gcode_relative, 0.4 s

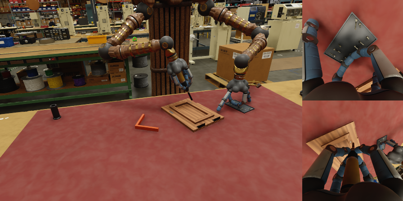R 570 -85 151, 7 39 -92, 68 65 33, 25, tips 0 -22 178, 23 -1 178, 2 22 178, -21 2 179. L 660 219 14, 0 0 -100, 97 25 0, 0, tips 0 8 163, 126 0 172, 0 -8 163, -132 0 169. Base. Camera 1595 -454 589, -89 13 -44, 17 98 -5

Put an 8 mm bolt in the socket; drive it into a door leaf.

T1 G91 G1 X0.0 Y0.0 Z0.0 A0.0 B0.0 C0.0 S10.1
T2 G91 G1 X-1.2 Y0.2 Z24.0
T2 M100 (index) -1.0 0.0 0.5
T2 M100 (ring) 5.6 0.0 3.3
